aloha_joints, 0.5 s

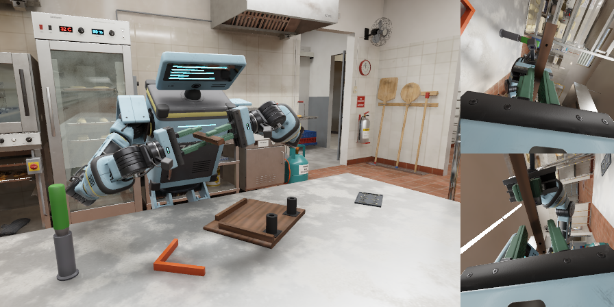R joints 71 38 -25 98 143 -58 24, 528 -131 312, 1 97 26, 0 26 -97, 36. L joints 111 15 -65 75 122 -47 -136, 588 -118 315, 0 -97 -25, 1 -25 97, 12. Torso joints 351. Base. Camera 1322 -444 421, -87 45 -19, 46 89 -1
[1.932, 0.255, -1.131, 1.313, 2.122, -0.828, -2.373, 0.11, 1.237, 0.658, -0.440, 1.716, 2.490, -1.008, 0.417, 0.33, 0.351, 0.000, 0.000, 0.000]

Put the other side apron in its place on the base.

[1.933, 0.268, -1.131, 1.323, 2.121, -0.837, -2.369, 0.00, 1.190, 0.689, -0.372, 1.672, 2.523, -1.102, 0.391, 0.33, 0.352, 0.000, 0.000, 0.000]
